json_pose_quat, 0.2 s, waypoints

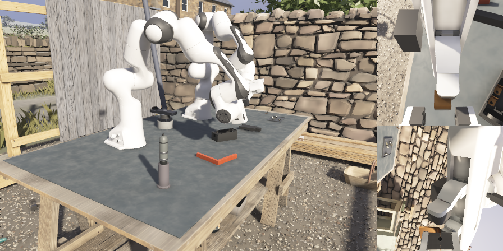R 497 5 224, -11 99 9, -29 -12 95, 0. L 499 37 229, 27 -73 -63, -95 -8 -30, 26. Camera 1057 -1378 490, -52 81 -27, 84 54 2
{"right": {"position": [0.497, 0.005, 0.224], "rotation": [0.070, -0.141, 0.660, 0.735], "gripper": 0.000}, "left": {"position": [0.499, 0.037, 0.229], "rotation": [0.169, 0.623, -0.655, 0.393], "gripper": 0.026}}

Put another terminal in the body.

{"right": {"position": [0.496, 0.004, 0.223], "rotation": [0.072, -0.143, 0.660, 0.734], "gripper": 0.002}, "left": {"position": [0.494, 0.057, 0.240], "rotation": [0.168, 0.622, -0.655, 0.393]}}
